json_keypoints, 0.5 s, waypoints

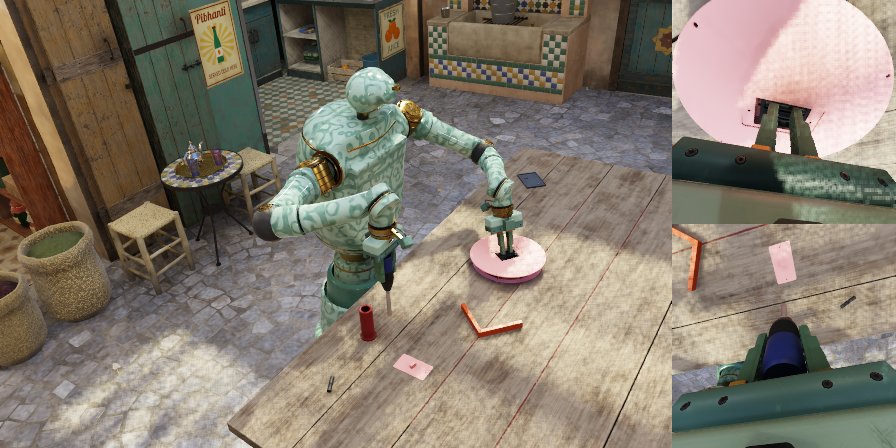R 446 -396 283, 0 0 -100, 1 -100 0, 37. L 524 146 47, 22 -16 -96, 59 81 0, 15. Base. Camera 1157 -1298 1173, -58 61 -54, 77 63 -11
{"right": {"points": [445.6, -395.4, 402.9, 445.9, -367.2, 282.8, 446.2, -424.3, 283.0]}, "left": {"points": [498.0, 164.6, 162.8, 534.8, 160.2, 47.2, 513.9, 131.6, 47.1]}, "base": [0.0, 0.0, 0.000]}

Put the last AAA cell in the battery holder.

{"right": {"points": [445.6, -395.5, 403.9, 445.9, -375.7, 283.9, 446.1, -416.1, 284.0]}, "left": {"points": [536.3, 133.9, 214.6, 546.5, 149.0, 94.7, 526.1, 120.0, 94.5]}}
